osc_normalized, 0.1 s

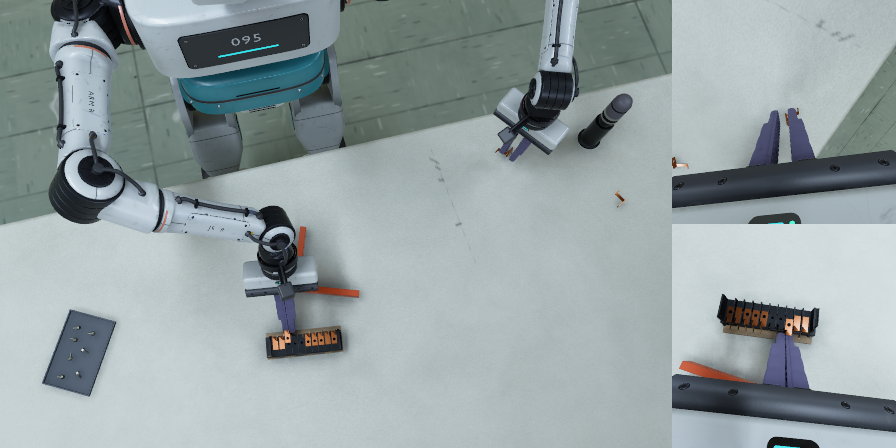R 550 -38 32, 50 -6 -87, -12 -99 0, 0. L 305 481 51, 0 0 -100, -81 -59 0, 14. Base. Camera 727 7 1278, -27 7 -96, 22 97 1

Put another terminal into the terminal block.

[0.005, 0.002, -0.013, 0.000, 0.000, 0.000, 1.00, 0.000, 0.000, 0.000, 0.000, 0.000, 0.000, 0.78, 0.000, 0.000, 0.000]
